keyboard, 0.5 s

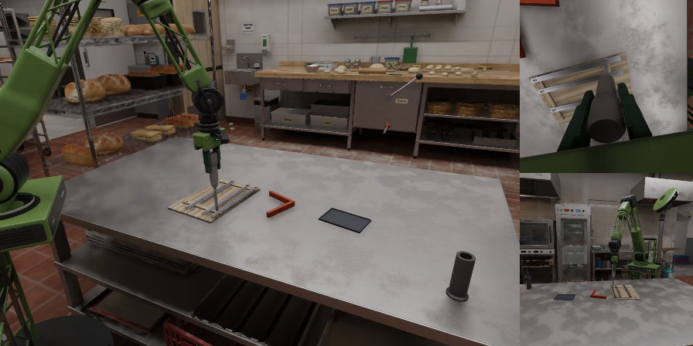R -171 433 1092, 1 100 -1, -54 0 -84, 34. Base. Camera 601, -1 38 93, 100 3 0

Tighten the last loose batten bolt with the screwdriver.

> f1 x25
